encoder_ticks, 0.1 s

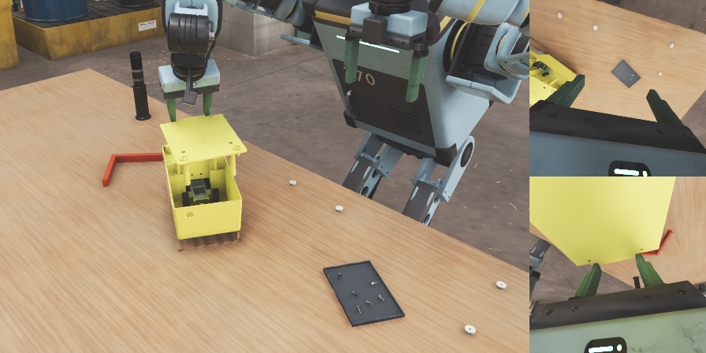R joints 144 12 -118 68 -65 104 162, 561 -163 219, -21 -37 -90, 91 -42 -4, 62. L joints 148 45 -85 104 116 -108 64, 448 221 354, -1 0 -100, 0 100 0, 110. Torso joints 361. Base. Camera 1160 668 656, -61 -61 -51, -71 70 0
3685,2179,703,2820,1311,3230,3890,62,3728,2564,1086,3231,3366,814,2775,110,361,0,0,2048

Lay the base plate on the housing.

3661,2176,690,2841,1309,3200,3972,52,3728,2564,1086,3231,3366,814,2775,110,361,0,0,2048
